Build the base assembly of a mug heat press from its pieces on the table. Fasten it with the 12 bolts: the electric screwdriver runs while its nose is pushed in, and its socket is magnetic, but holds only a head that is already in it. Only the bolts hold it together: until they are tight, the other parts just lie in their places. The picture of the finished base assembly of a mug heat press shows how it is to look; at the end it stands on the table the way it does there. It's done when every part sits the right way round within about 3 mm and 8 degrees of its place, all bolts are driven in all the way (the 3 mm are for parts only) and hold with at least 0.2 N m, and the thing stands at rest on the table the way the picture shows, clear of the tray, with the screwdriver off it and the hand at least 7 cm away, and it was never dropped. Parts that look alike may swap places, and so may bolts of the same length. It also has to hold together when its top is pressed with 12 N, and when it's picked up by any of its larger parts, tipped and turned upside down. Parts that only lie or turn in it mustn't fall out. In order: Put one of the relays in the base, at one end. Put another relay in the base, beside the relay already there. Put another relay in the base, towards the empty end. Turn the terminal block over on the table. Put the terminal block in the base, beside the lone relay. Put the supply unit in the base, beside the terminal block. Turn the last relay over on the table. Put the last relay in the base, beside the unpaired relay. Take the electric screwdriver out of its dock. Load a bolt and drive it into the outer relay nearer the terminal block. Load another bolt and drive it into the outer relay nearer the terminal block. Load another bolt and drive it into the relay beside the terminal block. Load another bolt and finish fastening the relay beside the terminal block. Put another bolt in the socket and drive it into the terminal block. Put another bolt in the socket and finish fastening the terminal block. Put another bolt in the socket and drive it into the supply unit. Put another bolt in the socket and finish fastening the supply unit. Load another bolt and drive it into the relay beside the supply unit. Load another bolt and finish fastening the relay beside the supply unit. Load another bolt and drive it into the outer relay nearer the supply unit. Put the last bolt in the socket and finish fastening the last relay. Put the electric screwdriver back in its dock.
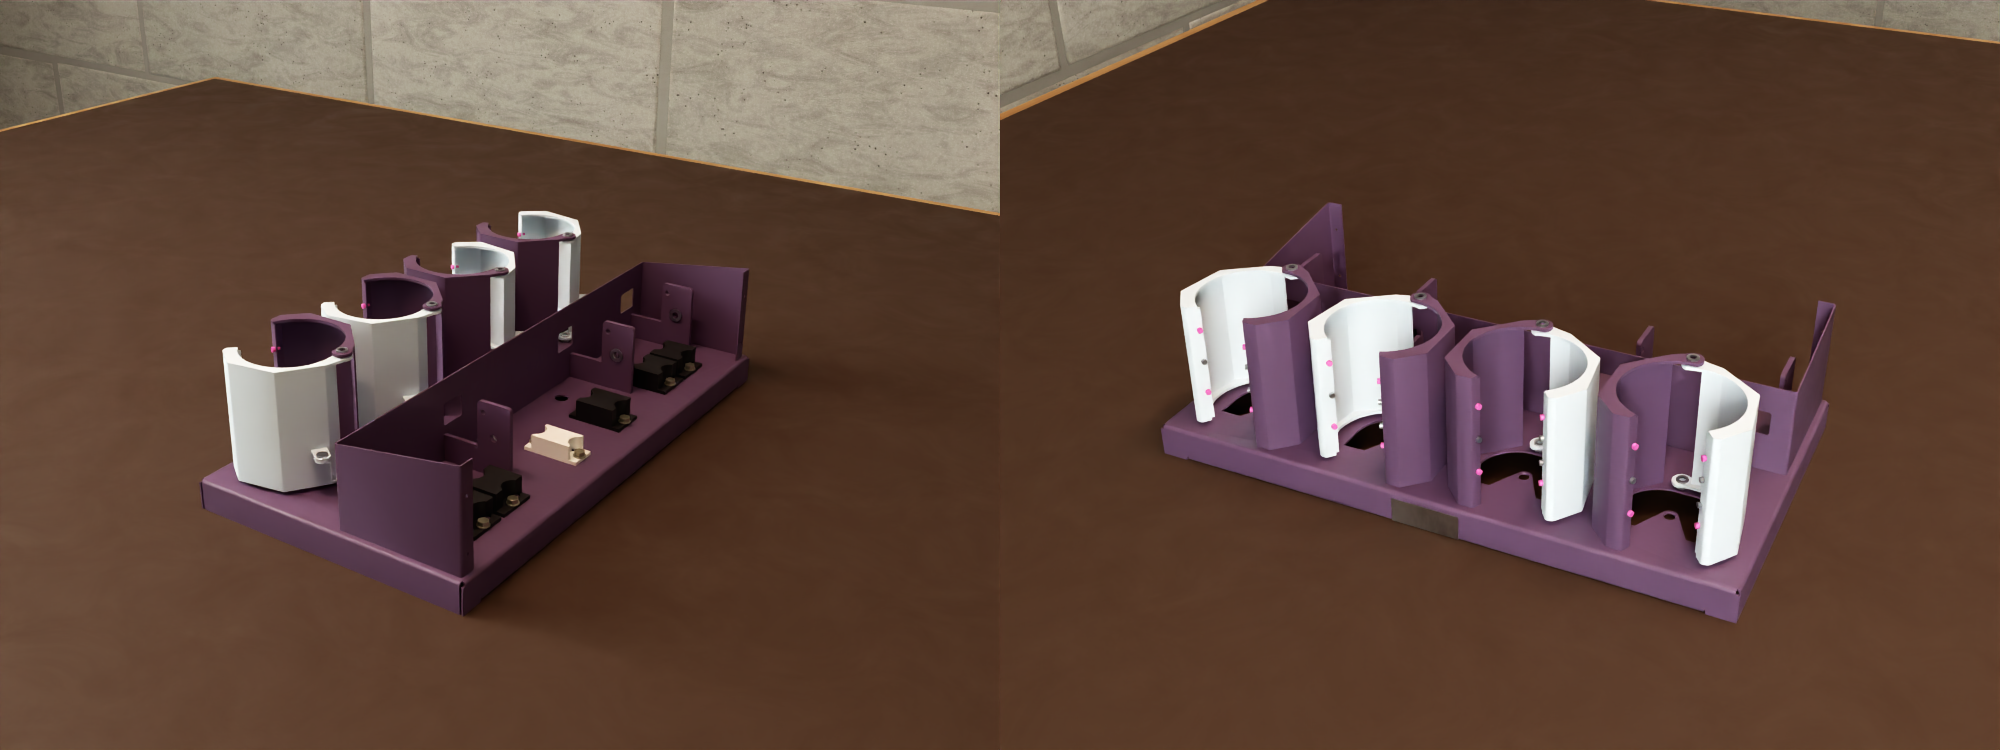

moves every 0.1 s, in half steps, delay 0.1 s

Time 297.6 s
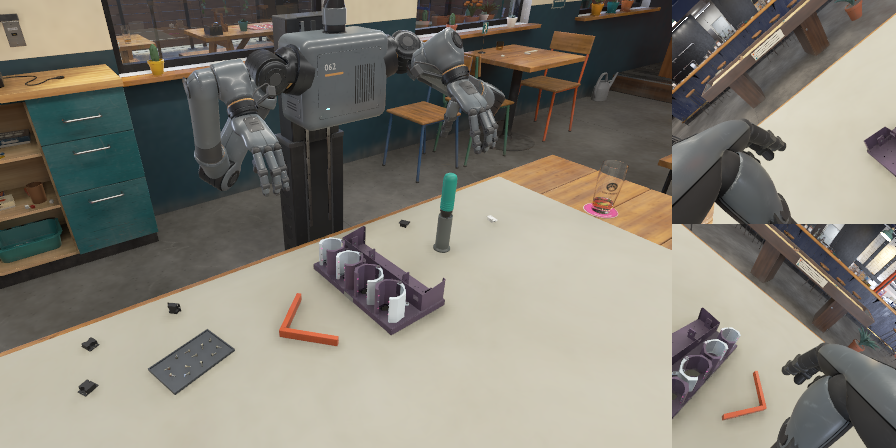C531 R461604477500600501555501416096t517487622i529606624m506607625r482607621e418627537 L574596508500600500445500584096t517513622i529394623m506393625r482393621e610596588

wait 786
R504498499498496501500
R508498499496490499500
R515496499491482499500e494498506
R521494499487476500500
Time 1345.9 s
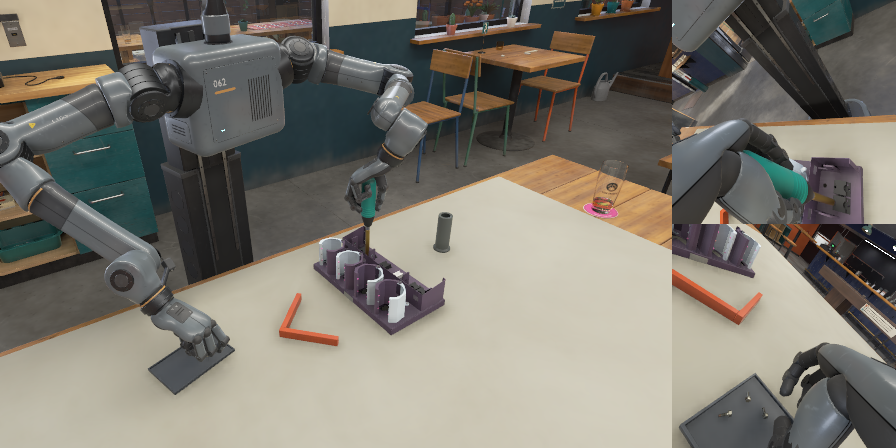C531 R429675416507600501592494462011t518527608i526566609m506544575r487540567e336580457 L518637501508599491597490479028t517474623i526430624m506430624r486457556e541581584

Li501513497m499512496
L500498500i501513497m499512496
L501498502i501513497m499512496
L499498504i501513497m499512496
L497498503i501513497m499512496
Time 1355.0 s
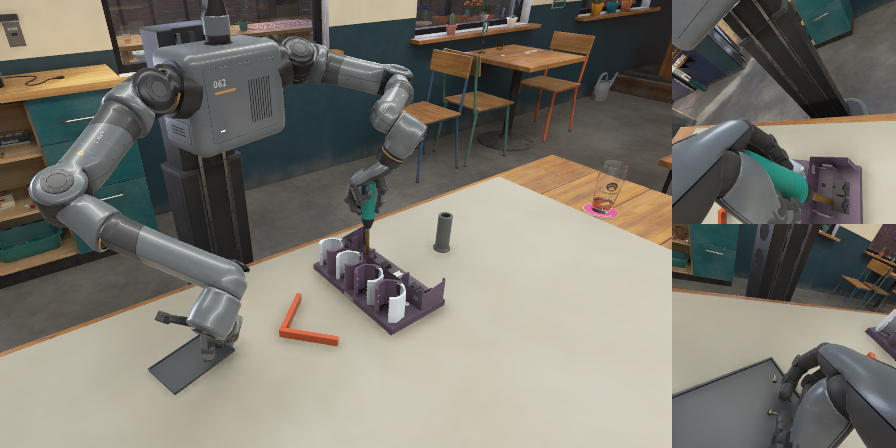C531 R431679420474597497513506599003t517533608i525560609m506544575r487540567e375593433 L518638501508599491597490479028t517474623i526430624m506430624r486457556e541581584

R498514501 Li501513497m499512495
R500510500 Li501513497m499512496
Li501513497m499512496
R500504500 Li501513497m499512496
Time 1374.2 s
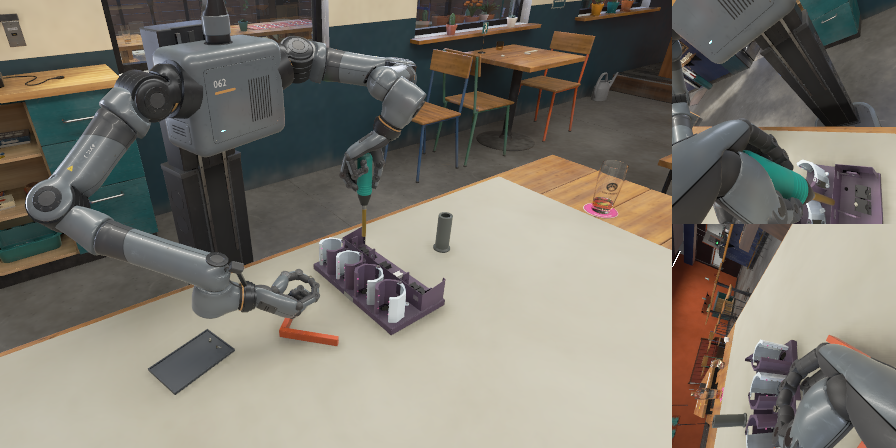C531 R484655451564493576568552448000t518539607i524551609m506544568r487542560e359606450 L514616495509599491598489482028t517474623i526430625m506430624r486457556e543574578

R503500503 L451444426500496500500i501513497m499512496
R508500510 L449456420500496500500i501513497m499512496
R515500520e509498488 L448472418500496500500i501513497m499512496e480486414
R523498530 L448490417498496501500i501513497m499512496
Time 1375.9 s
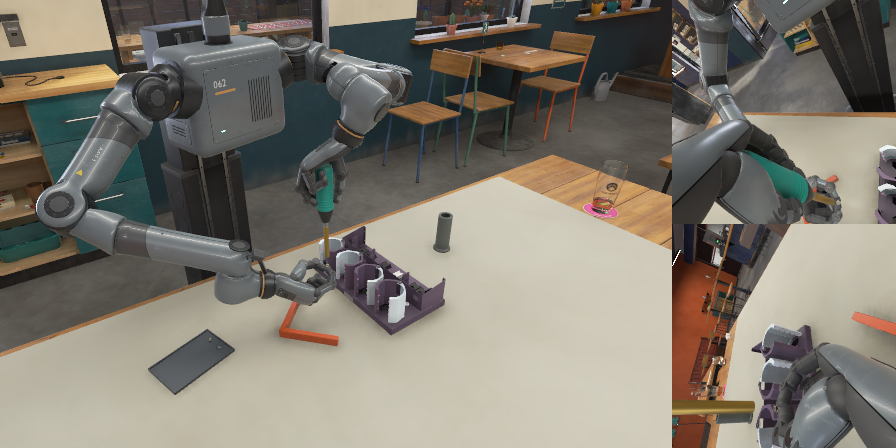C531 R493655461564493576568552448000t518539607i524551609m506544568r487542560e365607446 L492609460510599492599489488028t517474623i526430625m506430624r486457556e533571542

Li501513497m499512496
Li501513497m499512496
Li501513497m499512496
Li501513497m499512496
Li501513497m499512496
Li501513497m499512496
Li501513497m499512496
Li501513497m499512496
Li501513497m499512496
Li501513497m499512496
Li501513497m499512496
Li501513497m499512496
Li501513497m499512496
Li501513497m499512496
Li501513497m499512496
Li501513497m499512496
Li501513497m499512496
Li501513497m499512496
Li501513497m499512496
Li501513497m499512496
Li501513497m499512496
Li501513497m499512496
Li501513497m499512496
Li501513497m499512496
Li501513497m499512496
Li501513497m499512496
Li501513497m499512496
Li501513497m499512496
Li501513497m499512496
Li501513497m499512496
Li501513497m499512496
Li501513497m499512496
Li501513497m499512496
Lt502474492i501513497m499512496
Li501513497m499512496
Li501513497m499512496
Lt502474491i501513497m499512495
Li501513497m499512495
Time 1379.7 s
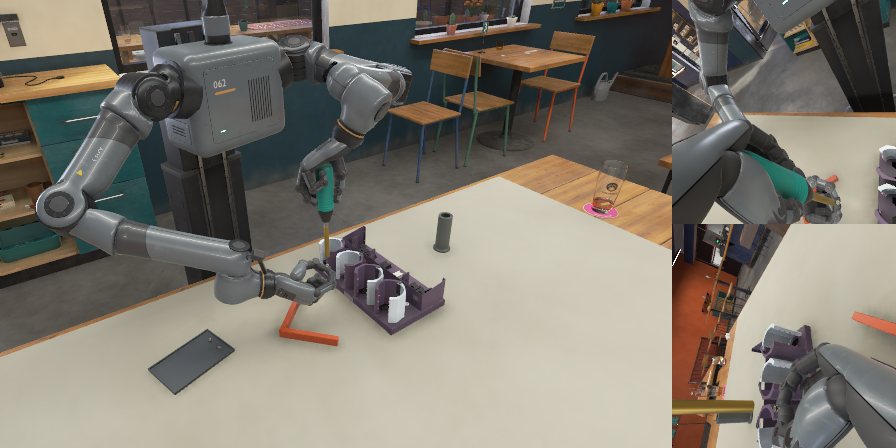C531 R493655461564493576568552448000t518539607i524551609m506544568r487542560e365607446 L492609460510599492599489488028t517474624i526430625m506430624r486457556e533571542

Lt503474491i501513497m499512495
Li501513497m499512496
Li501513497m499512496
Li501513497m499512496
Li501513497m499512496
Li501513497m499512496
Li501513497m499512496
Li501513497m499512496
Li501513497m499512496
Li501513497m499512496
Li501513497m499513496
Li501513497m499513496
Li501513496m499513495
Li501513497m499512495
Li501513497m499512495
Li501513497m499512495
Li501513497m499512496
Li501513497m499512496
Li501513497m499512496
Li501513497m499512496
Li501513497m499512496
Li501513497m499512496
Ri500498500 Li501513497m499512495
Li501513497m499512495
Rt501503498 Li501513497m499512496
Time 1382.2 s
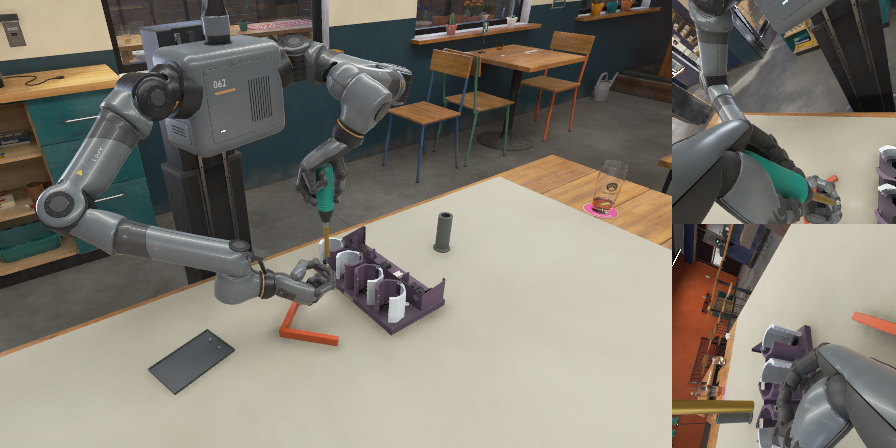C531 R493655461564493576568552448000t518539607i524551609m506544568r487542560e365607446 L492609460510599492599489488028t517474623i526430624m506430624r486457556e533571542

Ri500499499 L499504503i501513497m499512496e503496503
L499510503i501513497m499512496
L501516502i501513497m499512496
L501518502i501513497m499512496
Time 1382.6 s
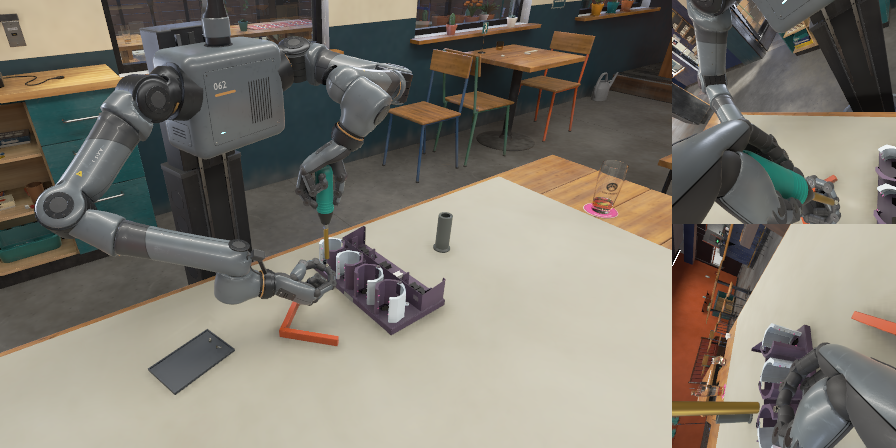C531 R493655461564493576568552448000t518539607i524551609m506544568r487542560e365608446 L492610460510599492599489488028t517474623i526430625m506430624r486457556e534571542

L499518503i501513497m499512496
R500498500 L499512503i501513497m499512496
L501506502i501513497m499512496
L500502500i501513497m499512496
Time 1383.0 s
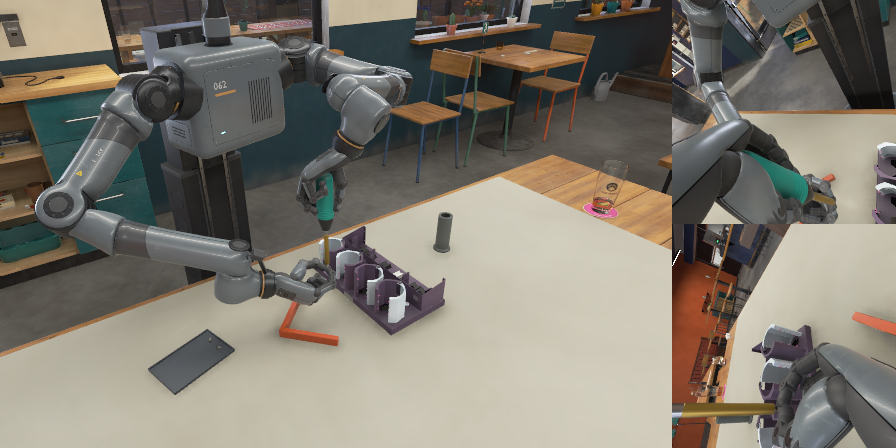C531 R493655461564493576568552448000t518539607i524551609m506544568r487542560e365607446 L492614461510599492599490488028t517474623i526430625m506430624r486457556e534573542

L500500500i501513497m499512496
L500500500500498500500i501513497m499512496
L501500502500494500500i501513497m499512496
L499498504500490500500t504474492i501513497m499513496
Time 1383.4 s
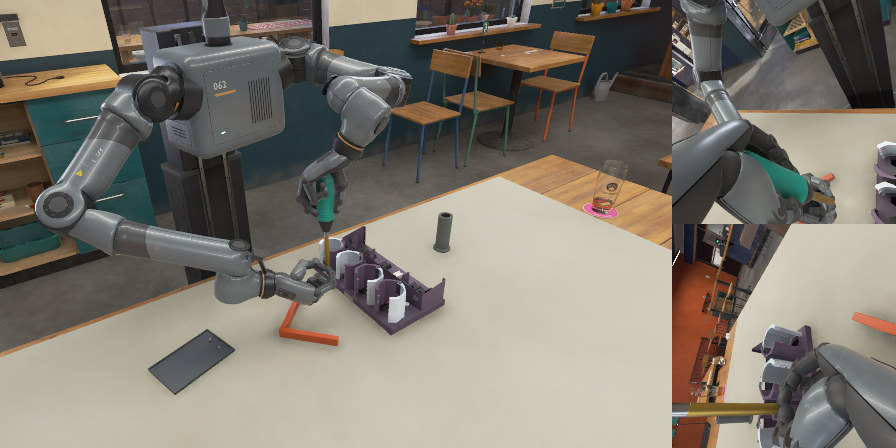C531 R493655461564493576568552448000t518539607i524551609m506544568r487542560e365607446 L492615460510599493599490490028t517474623i526430625m506430624r486457556e534574542

L497498503498490501500i501513497m499513496
L496498499t504474491i501513497m499513495
L499498498500502500500i501513497m499512495
L503498497500510500500i501513497m499512495
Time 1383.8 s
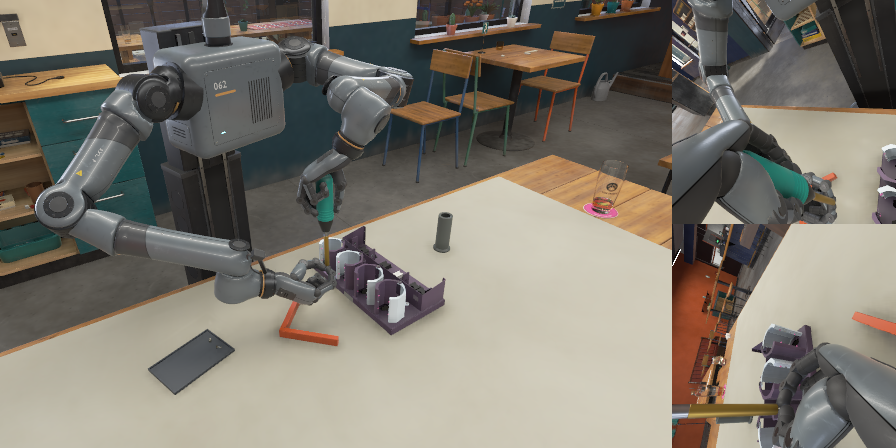C531 R493655461564493576568552448000t517539607i524551609m506544568r487542560e365607446 L492615461510599492599490495028t518475624i526430625m506431624r486457556e534574544

L501498502500514500500t502474491i501513497m499512496
L498498507500514500500i501513497m499512496
L497498503499512498500i501513497m499512496
L497498499499508498500i501513496m499512495
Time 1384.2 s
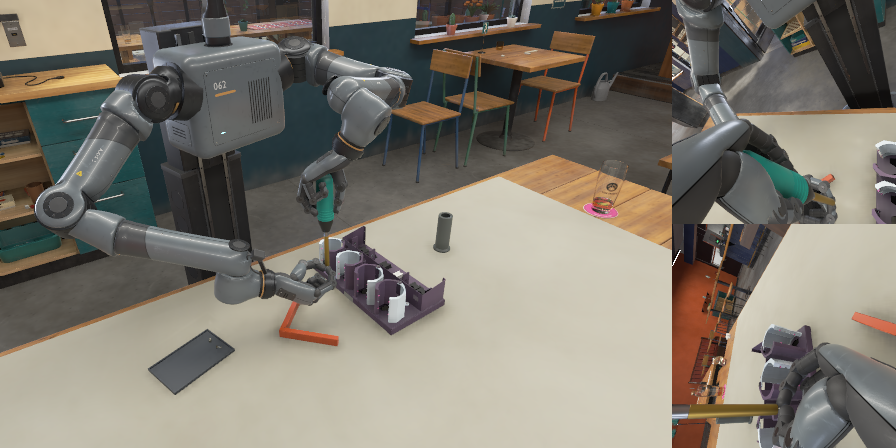C531 R493655461564493576568552448000t517539607i524551609m506544568r487542560e365607446 L492615461509599491598490485028t517474624i526430625m506431624r486457556e534574543

L499498498502502499500i501513496m499512495
L502500499502496499500i501513496m499512495
L503500501500490500500i501513497m499512496
L501500502500490500500i501513497m499512496
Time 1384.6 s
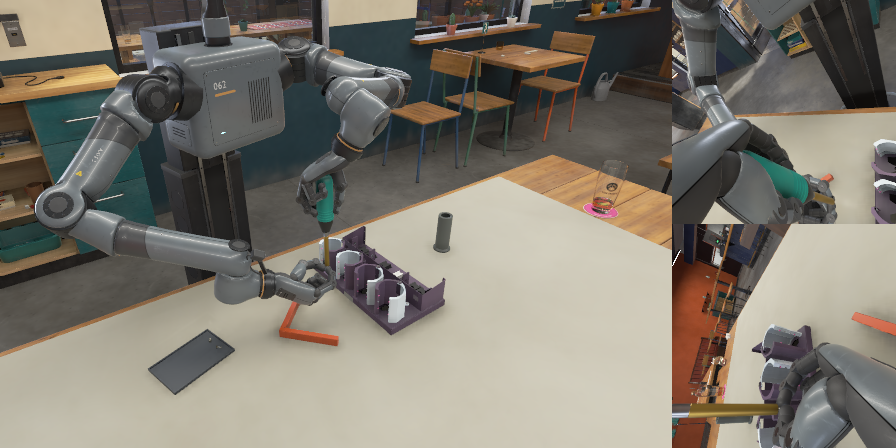C531 R493655461564493576568552448000t517539607i524551609m506544568r487542560e365607446 L492615460510599492598489485028t517474623i526430624m506431624r486457556e533574542

L499500503500494500500i501513497m499512496
L499498503i501513497m499512495
L498494501i501513497m499512495
L500490500i501513497m499512495
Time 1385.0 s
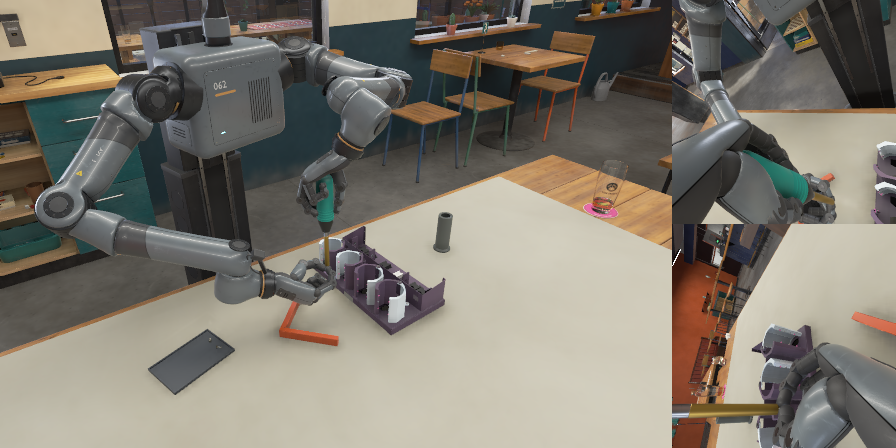C531 R493655461564493576568552448000t517539607i524551609m506544568r487542560e365608446 L492615461510599492599489489028t517474623i526429624m506430624r486457556e534574543

L500486500i501513497m499512496
L498486501i501513497m499512496
L498490501i501513497m499512496
Rt500501500i500498499 Li501513497m499512496
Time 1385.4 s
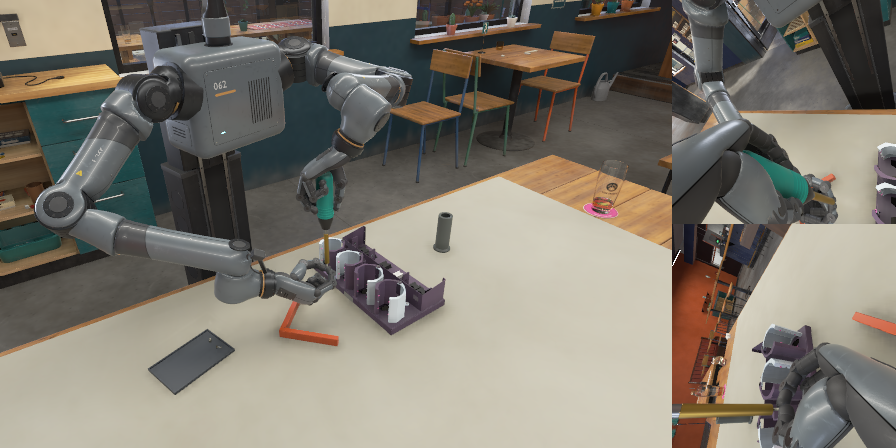C531 R493655461564493576568552448000t518540606i524550609m506544568r487542560e365607446 L492613461510599492599489489028t517474623i526429624m506430624r486457556e534573542

Ri500498499 Li501513497m499512495
Li501513497m499512495
Rt500501500i500498499 Li501513497m499512496
Li501513497m499512496
Li501513497m499512496
Li501513497m499512496
Li501513497m499512496
Li501513497m499512496
Lt502474491i501513497m499512495
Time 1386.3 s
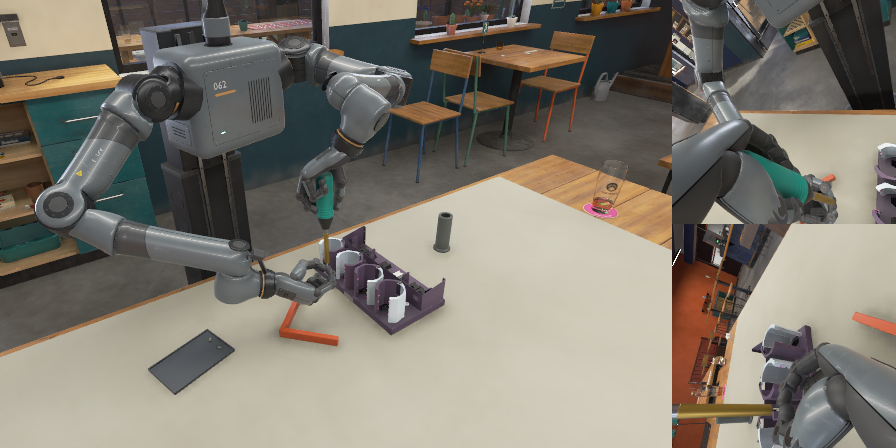C531 R493655461564493576568552448000t518540606i524550609m506544568r487542560e365607446 L492613461510599492599489489028t517474623i526429624m506430624r486457556e534573542

R498500501 Li501513497m499512495
Li501513497m499512496
Li501513497m499512496
R501500502 Li501513497m499512496
Li501513497m499512495
Li501513497m499512495
Li501513497m499512496
Li501513497m499512496
Li501513497m499512496
Li501513497m499513496
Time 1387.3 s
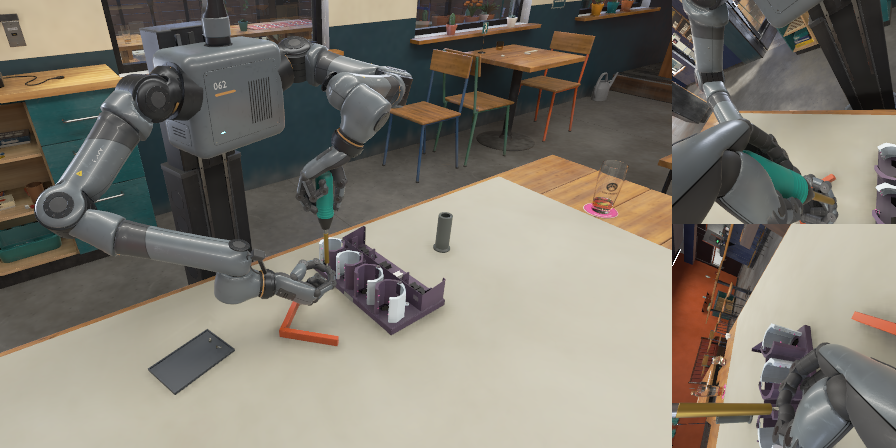C531 R493655461564493576568552448000t518540606i524550609m506544568r487542560e365608446 L492613461510599492599489489028t517474623i526429624m506430624r486457556e534573542

Li501513497m499513496
Li501513497m499513495
Li501513497m499512495
Li501513497m499512495
Li501513497m499512496
Li501513497m499512496
Li501513497m499512496
Li501513497m499512495
Li501513497m499512495
Li501513497m499512496
Li501513497m499512496
Li501513497m499512496
Li501513497m499512496
Li501513497m499512496
Li501513497m499513496
Li501513497m499513496
Li501513497m499513495
Li501513497m499512495
Li501513497m499512495
Li501513497m499512496
Li501513497m499512496
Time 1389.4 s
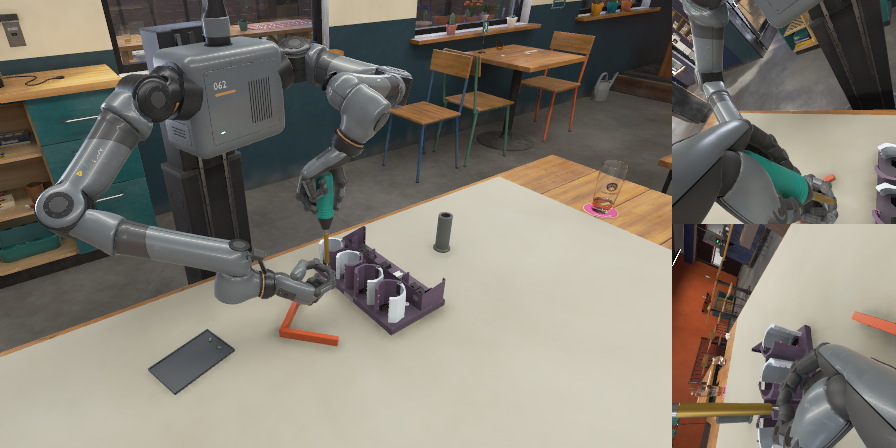C531 R493655461564493576568552448000t518540606i524550609m506544568r487542560e365608446 L492613461510599492599489489028t517474623i526429624m506430624r486457556e534573542

Li501513497m499512496
Li501513497m499512496
Li501513497m499512495
Li501513497m499512495
Li501513497m499512496
Li501513497m499512496
Li501513497m499512496
Li501513497m499512496
Li501513497m499512496
Li501513497m499512496
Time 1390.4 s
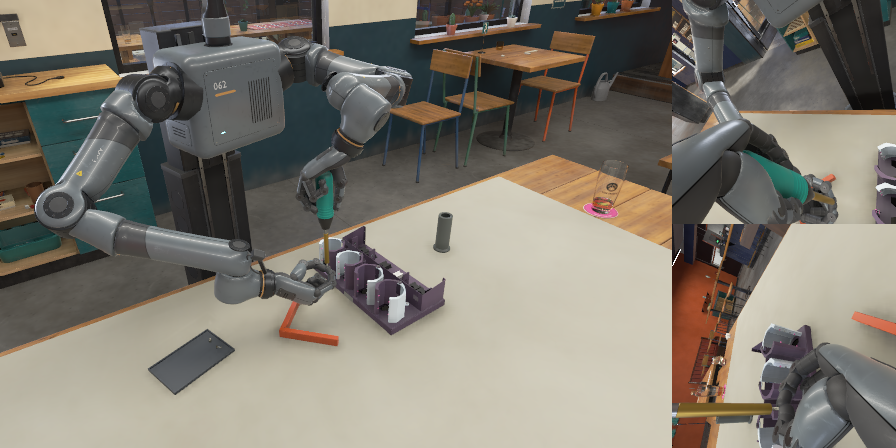C531 R493655461564493576568552448000t518540606i524550609m506544568r487542560e365608446 L492613461510599492599489489028t517474623i526429624m506430624r486457556e534573542

Li501513497m499513496
Li501513497m499513496
Li501513497m499513495
Li501513497m499512495
Li501513497m499512495
Li501513497m499512496
Li501513497m499512496
Li501513497m499512496
Li501513497m499512496
Li501513497m499512496
Li501513497m499512495
L501496502i501513497m499512495
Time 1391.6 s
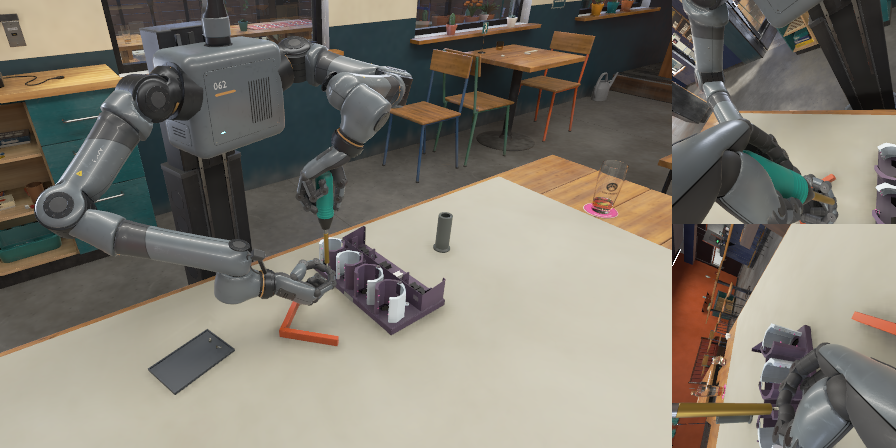C531 R493655461564493576568552448000t518540606i524550609m506544568r487542560e365608446 L492613461510599492599489489028t517474623i526429624m506430624r486457556e534573542

Rt499498501i500503500m500500503r500499503 L499492503i501513497m499512496
R497500499t500494501i501508500m500500506r500499505 L498490501i501513497m499512496
R497500497t500493501i501509500m500501506r500500506 L500486500i501513497m499512496
R490500491t500496500i501505500m500500505r500500504 L501482502i501513497m499512496
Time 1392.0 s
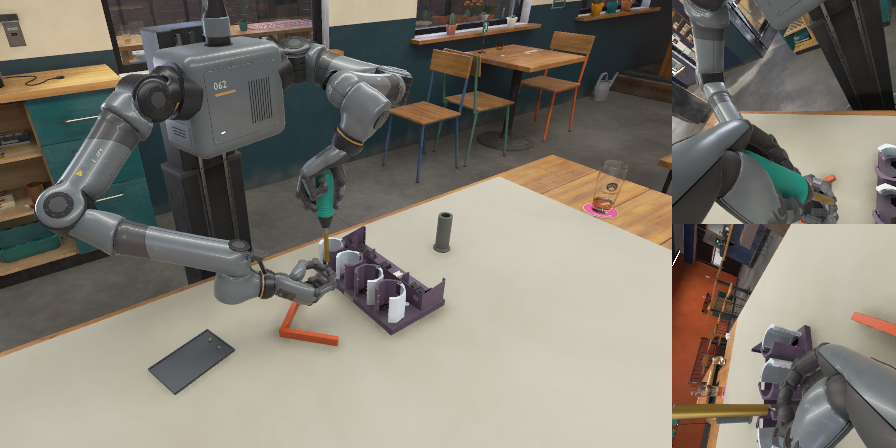C531 R493655461564493576568552448000t518537607i525555609m506543572r487540564e365608446 L492612461510599492599489489028t517474623i526429624m506430624r486457556e534573542

R480498479t500494500i501507500m500500502 L501478504i501513497m499512496e503484503
R469494466t500493501i501507500 L506476511i501513497m499512496
R458486458498500501500 L515472524500502500500i501513497m499513496
R445478451497496503500t499496500 L527472541i501513497m499513496
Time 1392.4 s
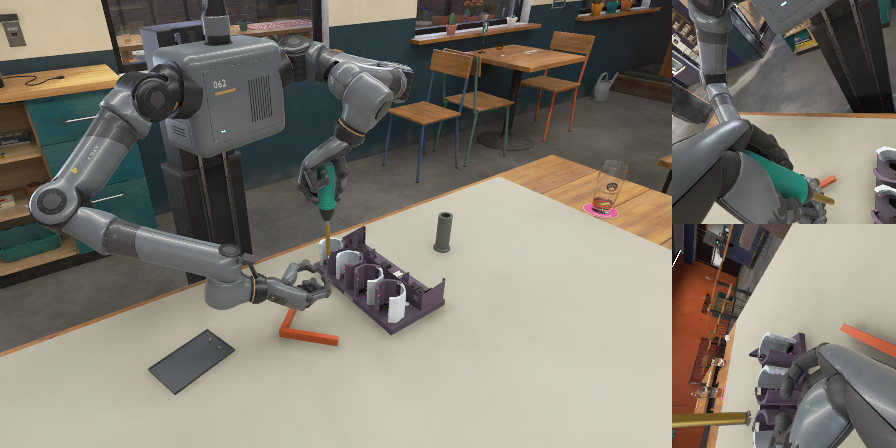C531 R487655455565493576567552448007t518530608i525563609m506544575r487541566e362607448 L493608462510599492599489489028t517474623i526429624m506430624r486457556e534570543

R436470450493492505500 L540472560500504500500i501513497m499513495
R430470450486486509500e465436485 L549482574i501513497m499512495
R423476449479480514500 L556498582500504500500i501513497m499512495
R420484447474472516500 L559514585500504500500i501513497m499512496e521502590
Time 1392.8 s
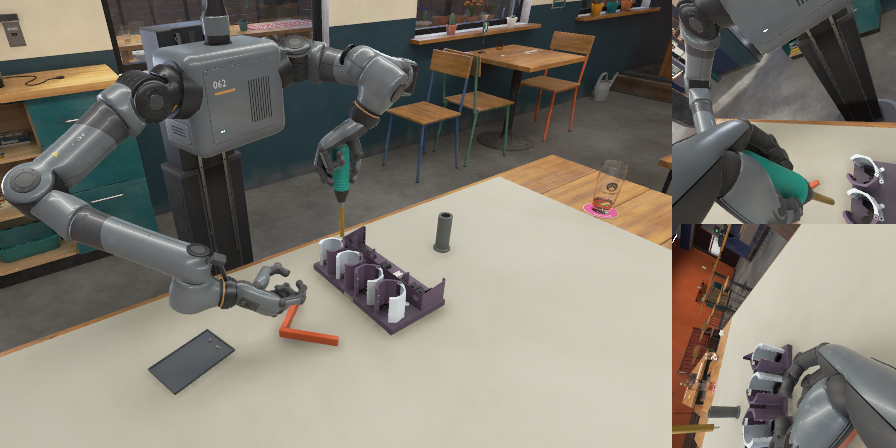C531 R473649444559503581568552448011t517527607i526565609m506544575r487541566e353596446 L502604476510599491599489487028t517474623i526429624m506430624r486457556e540570555

R421496449466466518500 L559528585502504499500i501513497m499512496
R426506452460464518500 L555542580502504499500i501513497m499512496
R434514455455462516500 L551556573501504502500i501513497m499512496
R443516463454460514500 L543566563501504502500i501513497m499512496
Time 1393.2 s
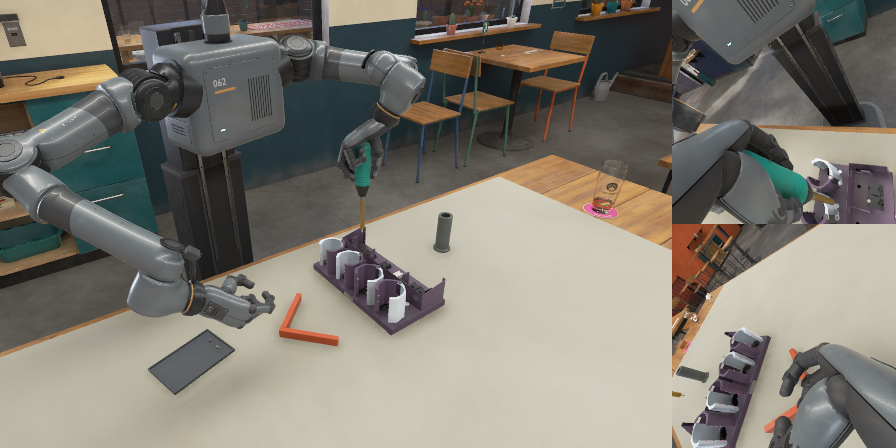C531 R454651433532537587575547453011t517527607i526565609m506544575r487541566e351580442 L516613495509599491598489483028t517474623i526429624m506430624r486457556e543572579

R449520469453458510500 L535574551502504499500i501513497m499512495e495514553
R457522473451458506500 L524574538502504499500i501513497m499512495
R460524478450460503500 L517564524i501513497m499512496
R464526483451460498500e497472497 L509546514500502500500i501513497m499512496
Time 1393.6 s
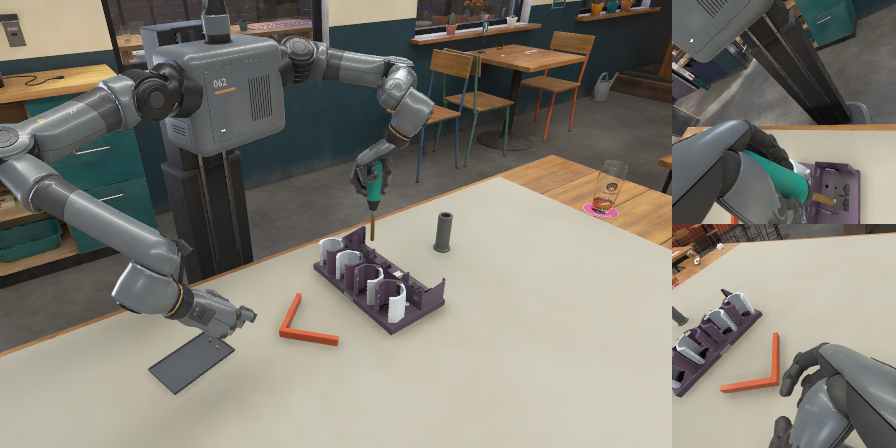C531 R444656427507564576584537461011t517527607i526565609m506544575r487541566e351576440 L522628503509599491598490481028t517474623i526430624m506430624r486457556e542575586

R468530488452460496500 L503524508i501513497m499512496
R473530490452462491500 L501510504i501513497m499512496
R474532492453462487500 Li501513497m499512496
R477536495454460482500 Li501513497m499512496
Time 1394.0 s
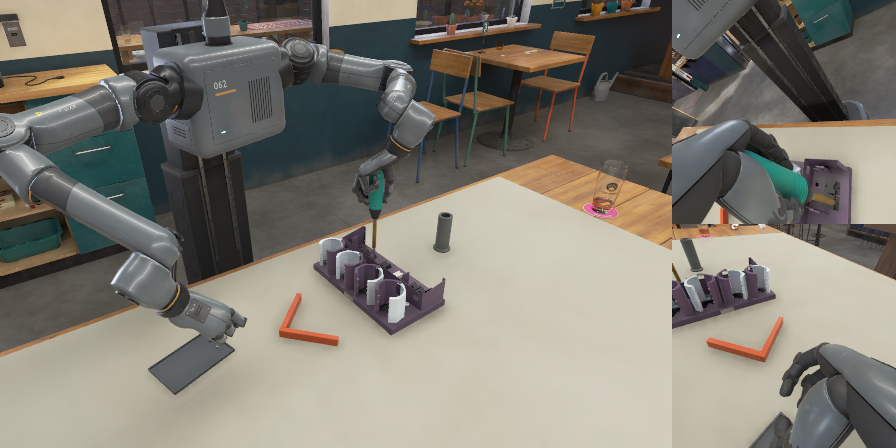C531 R437663423492588548595521477011t517527607i526565609m506544575r487541566e350571441 L523633505509599491598490480028t517474623i526430624m506430624r486457556e541579588

R482536498455460480500 Li501513497m499513496
R487534500460464478500 Li501513497m499513496
R490532501467468478500 Li501513497m499513495
R492526503473474482500 Li501513497m499512495
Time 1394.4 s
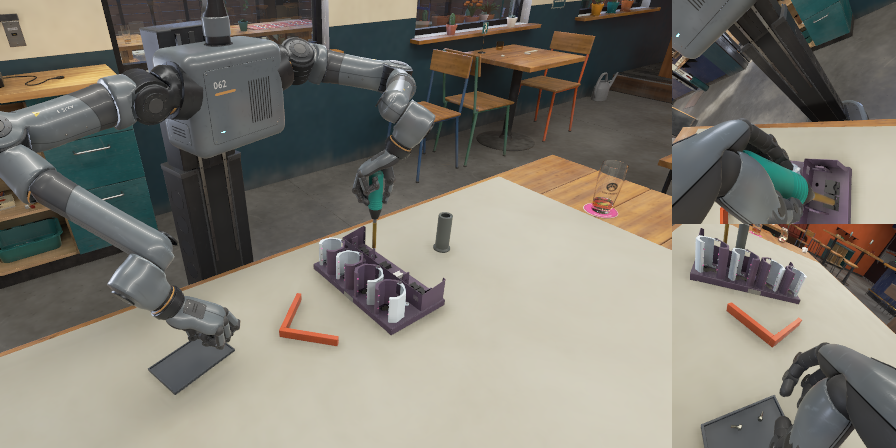C531 R433672421499599513600500504011t517527607i526565609m506544575r487541566e346572444 L523633505509599491598490480028t517474623i526430624m506430624r486457556e541579588

R494518502481482488500 Li501513497m499512495
R496510501490490491500 Li501513497m499512496
Li501513497m499512496
Li501513497m499512496
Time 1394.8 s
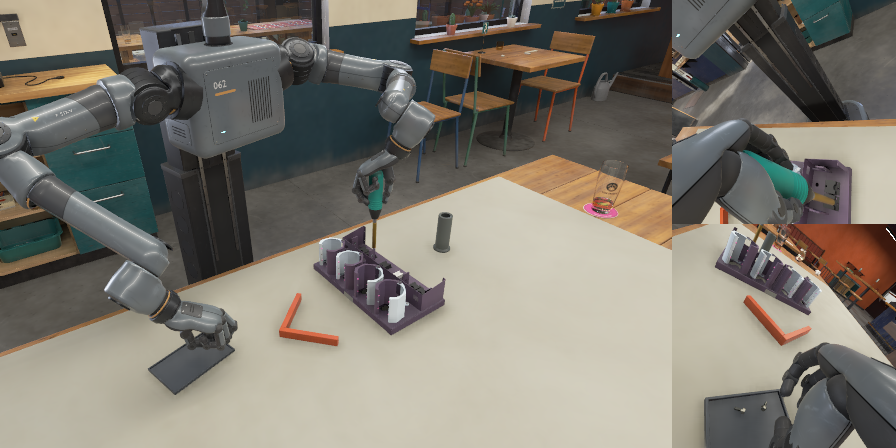C531 R433675421506600504599494513011t517527607i526565609m506544575r487541566e344574446 L523633505509599491598490480028t517474623i526430624m506430624r486457556e541579588

Li501513497m499512495
Li501513497m499512495
Li501513497m499512496
Li501513497m499512496
Li501513497m499512496
R500500500498500501500 Li501513497m499512496
Li501513497m499512496
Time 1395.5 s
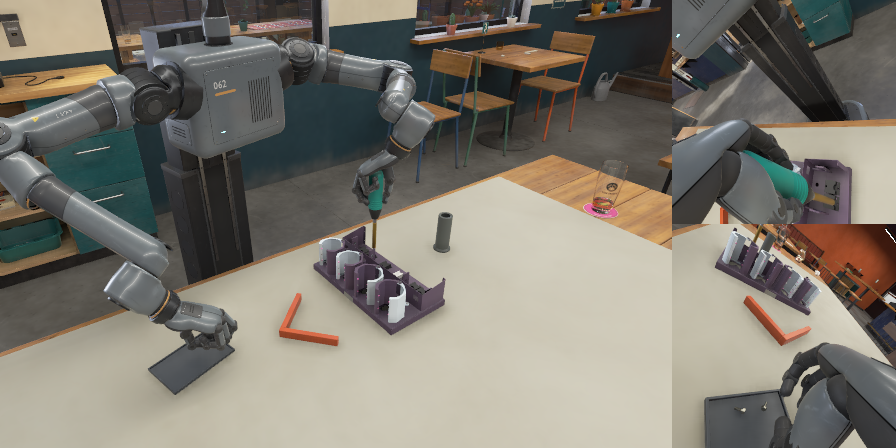C531 R433675421506600504599494513011t517527607i526565609m506544575r487541566e344574446 L523633505509599491598490480028t517474623i526430624m506430624r486457556e541579588

Li501513497m499512496
Li501513497m499512496
Li501513497m499512495
Li501513497m499513495
Li501513497m499512496
Li501513497m499512496
Li501513497m499512496
Li501513497m499512496
Li501513497m499512496
Li501513497m499512496
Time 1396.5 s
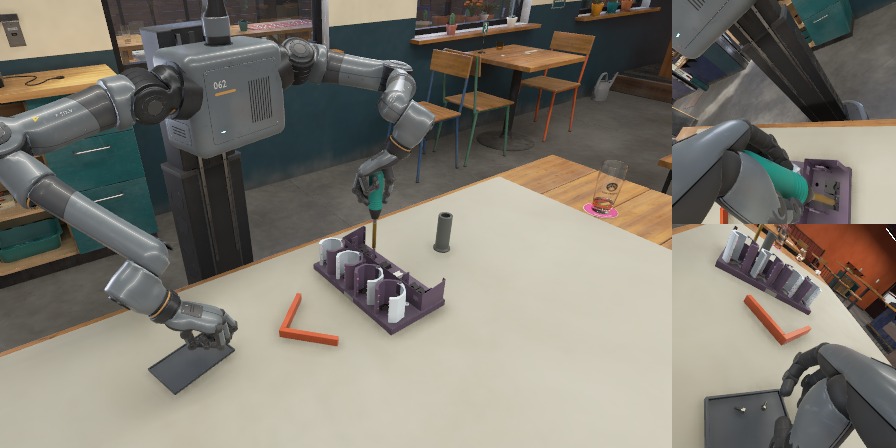C531 R433675421505600504599494513011t517527607i526565609m506544575r487541566e344574446 L523633505509599491598490480028t517474623i526430624m506430624r486457556e541579588

Lt503474491i501513497m499512496
Li501513497m499512496
Li501513497m499512496
Li501513497m499512496
Li501513497m499512496
Li501513497m499512496
Li501513497m499512496
Li501513497m499512496
Li501513497m499512496
Li501513497m499512495
Li501513497m499512495
Li501513497m499512496
Li501513497m499512496
Li501513497m499512496
Li501513497m499512496
Li501513497m499512496
Li501513497m499512496
Li501513497m499512496
Li501513497m499512496
Li501513497m499512496
Li501513497m499512496
Li501513497m499512496
Li501513497m499512496
Li501513497m499512496
Li501513497m499512496
Li501513497m499512496
Li501513497m499512496
Li501513497m499512496
Li501513497m499512496
Li501513497m499512496
Li501513497m499512496
Li501513497m499512496
Li501513497m499512496
Li501513497m499512496
Li501513497m499512496
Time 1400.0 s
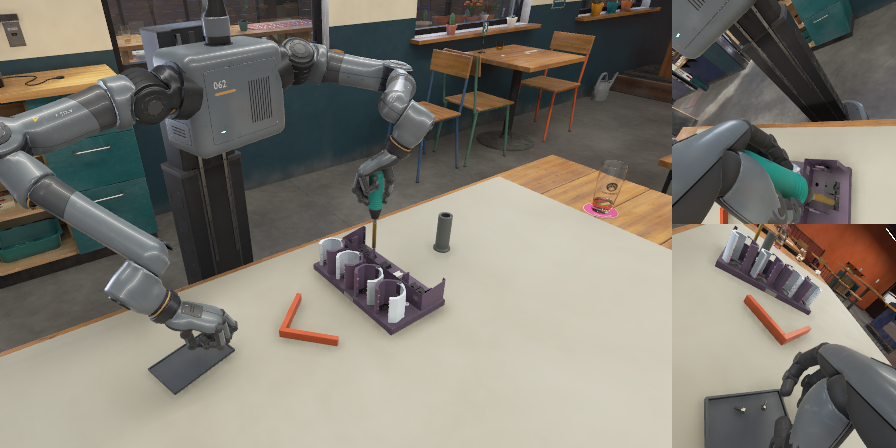C531 R433675421505600504599494513011t517527607i526565609m506544575r487541566e344574446 L523633505509599491598490480028t517474623i526430624m506430624r486457556e541579588

Li501513497m499512496
Li501513497m499512496
Li501513497m499512496
Li501513497m499512496
Li501513497m499512496
Li501513497m499513496
Li501513497m499513496
Li501513497m499512495
Li501513497m499512495
Li501513497m499512495
Li501513497m499512496
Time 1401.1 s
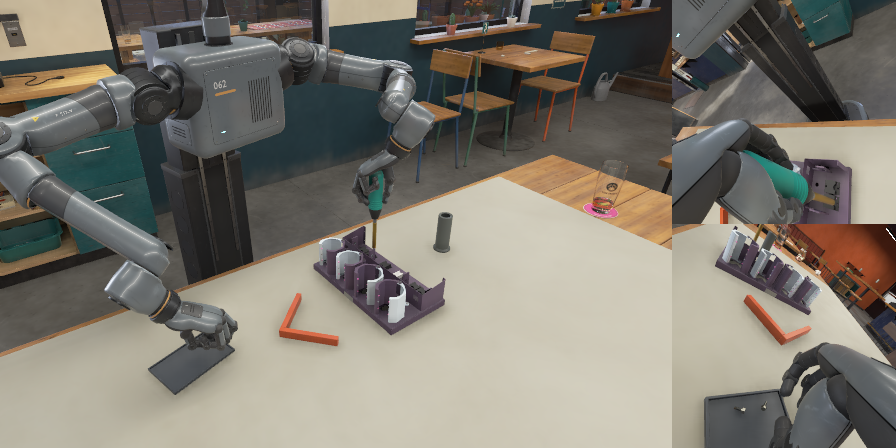C531 R433675421505600504599494513011t517527607i526565609m506544575r487541566e344574446 L523633505509599491598490480028t517474623i526430624m506430624r486457556e541579588

Li501513497m499512496
Li501513497m499512496
Li501513497m499512496
Li501513497m499512496
Li501513497m499512496
Li501513497m499512495
Li501513497m499512495
Li501513497m499512496
Li501513497m499512496
Li501513497m499512496
Li501513497m499512496
Li501513497m499512496
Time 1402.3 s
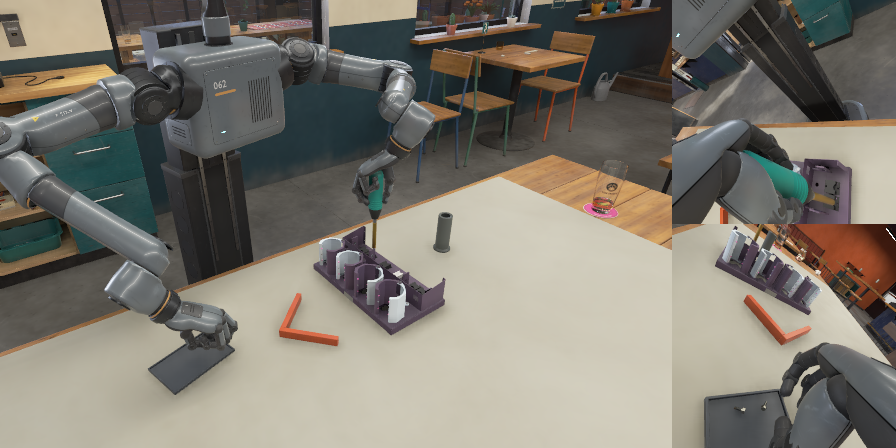C531 R433675421505600504599494513011t517527607i526565609m506544575r487541566e344574446 L523633505509599491598490480028t517474623i526430624m506430624r486457556e541579588

Li501513497m499512496
Li501513497m499512496
Li501513497m499512496
Li501513497m499512496
Li501513497m499512496
Li501513497m499512496
Li501513497m499512496
Li501513497m499512496
Li501513497m499512496
Li501513497m499512496
Li501513497m499512496
Li501513497m499512496
Li501513497m499512495
Li501513497m499512495
Li501513497m499512496
Li501513497m499512496
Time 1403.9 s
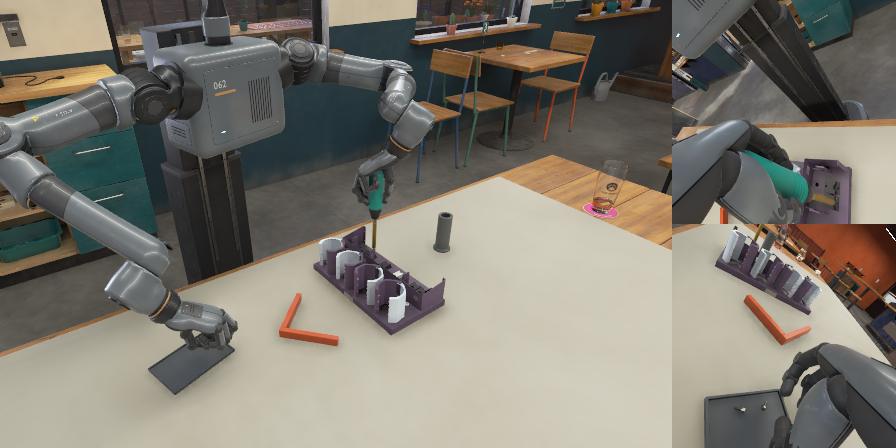C531 R433675421505600504599494513011t517527607i526565609m506544575r487541566e344574446 L523633505509599491598490480028t517474623i526430624m506430624r486457556e541579588

Li501513497m499512496
Li501513497m499512496
Li501513497m499512496
Li501513497m499512496
Li501513497m499512496
Li501513497m499512496
Li501513497m499512496
Li501513497m499512496
Li501513497m499512496
Li501513497m499512496
Li501513497m499512496
Li501513497m499512496
Li501513497m499512496
Li501513497m499512496
Li501513497m499512496
Li501513497m499512496
Li501513497m499512496
Li501513497m499512496
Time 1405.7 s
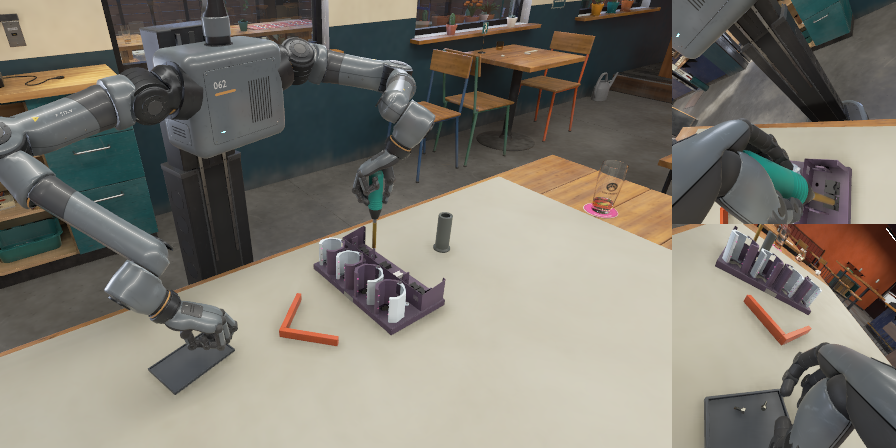C531 R433675421505600504599494513011t517527607i526565609m506544575r487541566e344574446 L523633505509599491598490480028t517474623i526430624m506430624r486457556e541579588

Li501513497m499512496
Li501513497m499512496
Li501513497m499512496
Li501513497m499512496
Li501513497m499512496
Li501513497m499512496
Li501513497m499512496
Li501513497m499512496
Li501513497m499512496
Li501513497m499512496
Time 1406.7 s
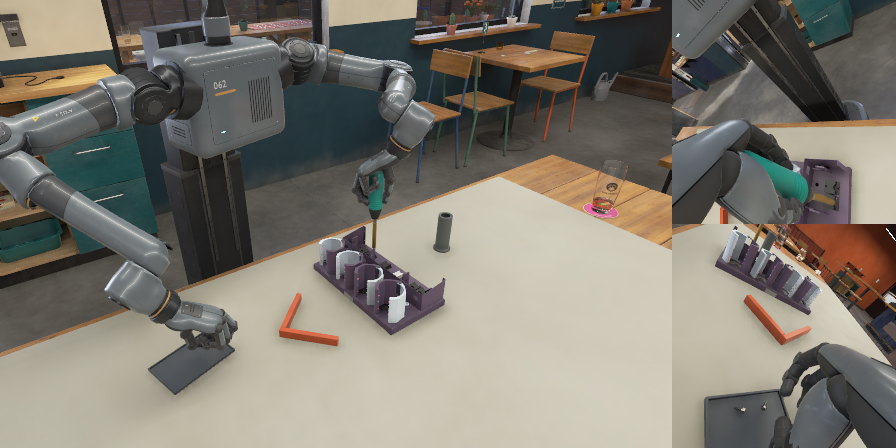C531 R433675421505600504599494513011t517527607i526565609m506544575r487541566e344574446 L523633505509599491598490480028t517474623i526430624m506430624r486457556e541579588

Li501513497m499512496
Li501513497m499512496
Li501513497m499512496
Li501513497m499512496
Li501513497m499512496
Li501513497m499512496
Li501513497m499512496
Li501513497m499512496
Li501513497m499512496
Li501513497m499512496
Li501513497m499512496
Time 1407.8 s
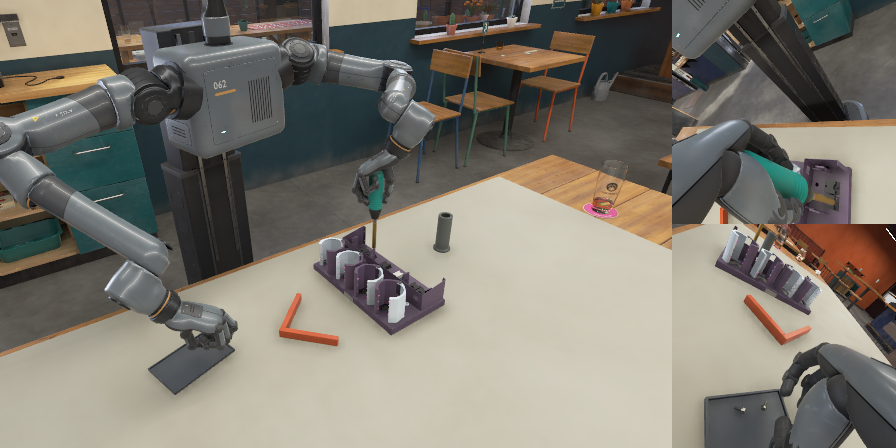C531 R433675421505600504599494513011t517527607i526565609m506544575r487541566e344574446 L523633505509599491598490480028t517474623i526430624m506430624r486457556e541579588

Li501513497m499512496
Li501513497m499512496
Li501513497m499512496
Li501513497m499513496
Li501513497m499513496
Li501513497m499512495
Li501512497m499512495
Li501512497m499512495
Li501512497m499512496
Li501513497m499512496
Li501513497m499512496
Li501513497m499512496
Li501512497m499512496
Li501512497m499512496
Li501513497m499512495
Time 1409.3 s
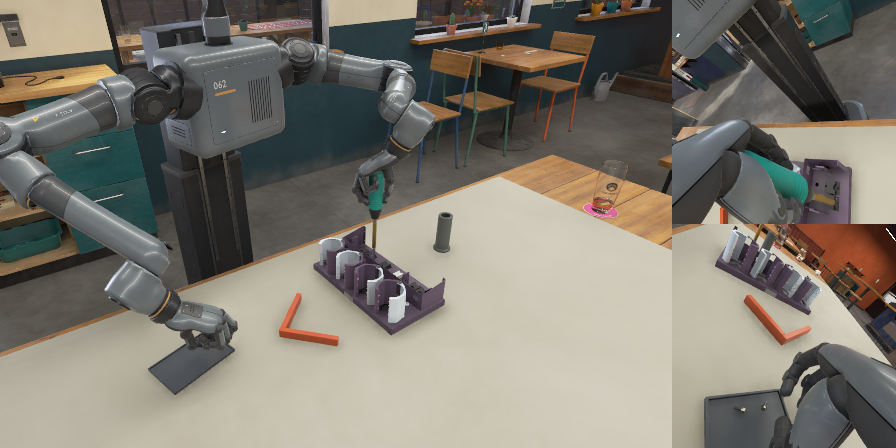C531 R433675421505600504599494513011t517527607i526565609m506544575r487541566e344574446 L523633505509599491598490480028t517474623i526429624m506430624r486457556e541579588

Li501513497m499512495
Li501513498m499512496
Li501512497m499512496
Li501513497m499512496
Li501513497m499512496
Li501512497m499512496
R499500503 L498498501i501512497m499512496
R496506506 L498502501i501512497m499512496
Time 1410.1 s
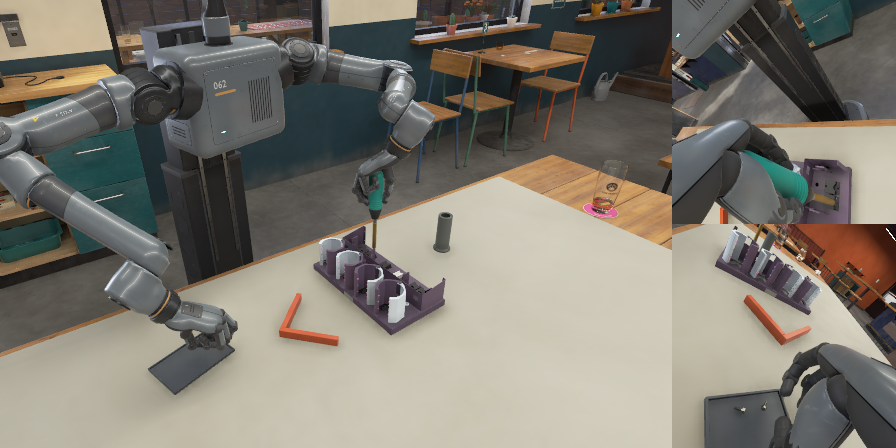C531 R433675421505600504599494513011t517527607i526565609m506544575r487541566e344574446 L523633505509599491598490480028t517474623i526430625m506430624r486457556e541579588

R494512508 L500506500i501512497m499512496
R495518510 L500510500i501512497m499512496
R495520510 L500512500i501513497m499512496
R496518508 L500510500i501512497m499512496
